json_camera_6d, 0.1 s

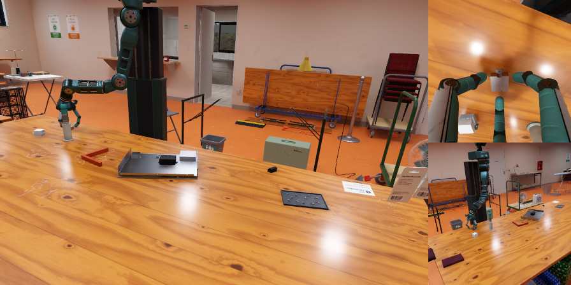R -850 -101 1556, -4 94 34, 80 24 -55, 56, tips 0 -36 153, 31 18 152, -31 18 152. Base. Camera 494, 5 -94 -34
{"arm": {"position": [-0.850, -0.101, 1.556], "rotation": [0.602, -0.245, 0.760, 0.797, 0.238, -0.555], "gripper": 0.056, "thumb": [0.000, -0.036, 0.153], "index": [0.031, 0.018, 0.152], "middle": [-0.031, 0.018, 0.152]}, "base": [0.000, 0.000, 0.000]}

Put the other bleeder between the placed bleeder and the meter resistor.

{"arm": {"position": [-0.851, -0.096, 1.558], "rotation": [0.612, -0.242, 0.753, 0.790, 0.241, -0.564], "gripper": 0.056, "thumb": [0.000, -0.036, 0.153], "index": [0.032, 0.018, 0.152], "middle": [-0.031, 0.018, 0.152]}, "base": [0.000, 0.000, 0.000]}
